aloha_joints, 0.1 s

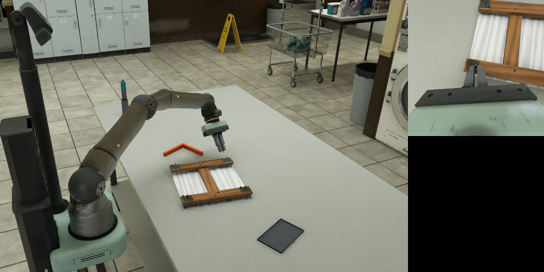R joints -45 64 -32 50 -8 84 112, 645 242 78, 7 -62 -78, -99 -11 0, 6. Torso joints 404. Base. Camera -39 -1131 919, 36 82 -45, 92 -40 0
[-0.791, 1.116, -0.551, 0.875, -0.137, 1.473, 1.952, 0.06, 0.404, 0.000, 0.000, 0.000]

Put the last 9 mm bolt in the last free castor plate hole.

[-0.791, 1.114, -0.551, 0.878, -0.137, 1.471, 1.951, 0.00, 0.404, 0.000, 0.005, 0.000]
